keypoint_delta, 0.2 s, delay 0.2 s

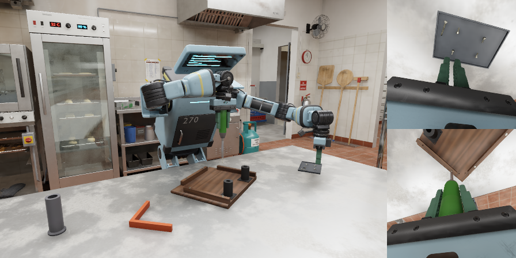R 130 192 1084, 0 100 -1, -93 0 -36, 34. L 587 372 1100, 0 100 0, 51 0 86, 10. Base. Camera 421, 0 19 98, 100 1 0

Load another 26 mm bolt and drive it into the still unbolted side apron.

R499508500492500496510500503 L500500500502500504498500496 B500500500
